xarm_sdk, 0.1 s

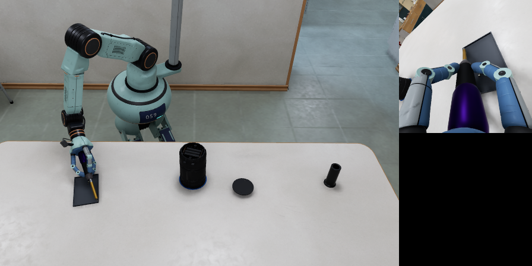R 312 -426 55, 89 -13 -44, -46 -31 -84, 21, tips 0 -19 146, 17 10 146, -14 9 146. Base. Camera 1341 -573 1109, -62 41 -66, 54 84 1
arm.set_servo_cartesian([311.8, -425.6, 55.4, -117.7, -19.2, -88.2])
arm.set_gripper_position(128)
arm.move_thumb(0.0, -19.4, 145.8)
arm.move_index(16.8, 10.0, 146.3)
arm.move_middle(-14.2, 9.3, 145.6)
base.move(0.0, 0.0, 0.0)

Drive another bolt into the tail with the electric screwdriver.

arm.set_servo_cartesian([312.3, -424.5, 55.3, -118.3, -18.8, -87.4])
arm.set_gripper_position(151)
arm.move_thumb(1.0, 11.6, 125.8)
arm.move_index(-23.0, -14.1, 108.3)
arm.move_middle(20.0, -11.8, 115.5)
base.move(0.0, 0.1, 0.0)
